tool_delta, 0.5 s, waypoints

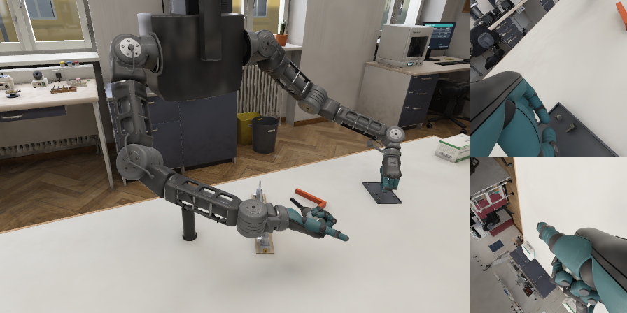R 266 461 614, 81 -50 31, 57 80 -19, 0, tips 65 95 80, 22 33 66, 5 31 60, -11 31 64. L 589 660 981, -4 99 -13, 26 14 95, 0, tips 18 -35 106, 18 -58 108, 6 -43 74, -10 -40 66. Base. Camera 685, 1 46 89, 100 -1 0

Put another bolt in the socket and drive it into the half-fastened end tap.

R539559483493521510500t498501500i500503496m500504498r499503496 L500500500500499500499t500500500i500500500m500500500r500500500 B501500500
